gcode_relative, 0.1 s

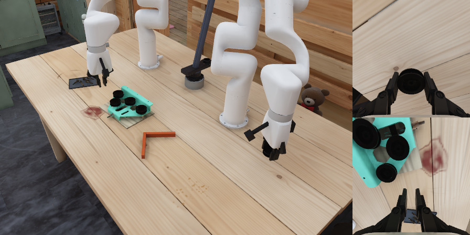R 434 -153 116, 4 1 -100, 98 -18 4, 17. L 175 595 93, 0 0 -100, -45 -89 0, 49. Camera 890 962 810, -49 -61 -62, -78 62 0

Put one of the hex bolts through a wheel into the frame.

T1 G91 G1 X2.6 Y-22.3 Z-1.6 A0.8 B-0.7 C-5.2 S16.5
T2 G91 G1 X9.1 Y-21.0 Z1.4 A-0.1 B0.0 C1.3 S30.3
